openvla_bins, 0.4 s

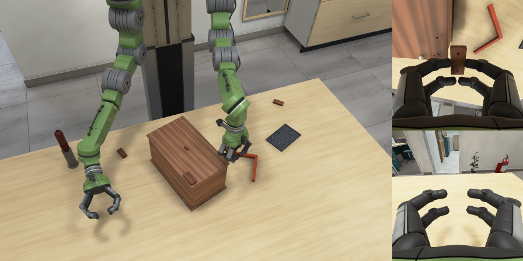R -315 293 1142, 33 86 -39, -94 26 -22, 33, tips 18 -25 131, 18 24 130, -18 25 131, -18 -24 130. L 146 96 1257, 7 70 71, 76 -50 42, 19, tips 18 18 131, 18 -18 130, -18 -10 127, -18 9 127. Base. Camera 1988, 0 -65 -76

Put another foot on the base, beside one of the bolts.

128 128 128 128 128 128 67 128 128 128 128 128 128 128 128 128 128 128 128 104 140 116 128 135 136 9 128 128 128 128 128 128 128 128 128 128 128 128 128 128 128
